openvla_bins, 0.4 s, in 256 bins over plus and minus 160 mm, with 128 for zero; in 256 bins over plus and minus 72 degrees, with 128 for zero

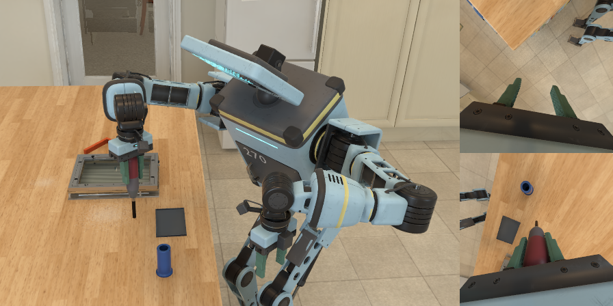R -267 64 1466, -4 88 48, -71 31 -63, 34. L 97 267 1270, -4 87 48, 71 -32 63, 60. Base. Camera 1043, 4 -88 -48

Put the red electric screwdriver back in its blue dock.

128 128 128 128 128 128 57 128 128 128 128 128 128 138 132 136 139
